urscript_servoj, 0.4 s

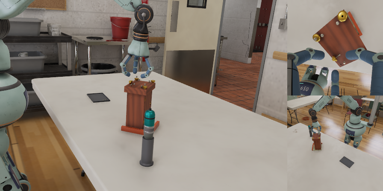R joints 27 39 84 8 58 85, 504 -233 233, -4 11 -99, -44 -89 -9, 51, tips 0 -33 135, 29 16 135, -29 17 135. Torso joints 321. Base. Camera -50 -1214 494, 50 81 -29, 86 -51 6
servoj([0.4711, 0.6834, 1.4641, 0.1333, 1.0199, 1.4767])
rq_move(164)
set_thumb([0.000, -0.033, 0.135])
set_index([0.029, 0.016, 0.135])
set_middle([-0.029, 0.017, 0.135])
set_torso([0.321])
set_base([0.000, 0.000, 0.0000])

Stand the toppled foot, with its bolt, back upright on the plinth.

servoj([0.4827, 0.6861, 1.4704, 0.1626, 1.0431, 1.1632])
rq_move(225)
set_thumb([0.000, -0.018, 0.127])
set_index([0.010, 0.006, 0.124])
set_middle([-0.010, 0.005, 0.124])
set_base([0.000, 0.000, 0.0001])
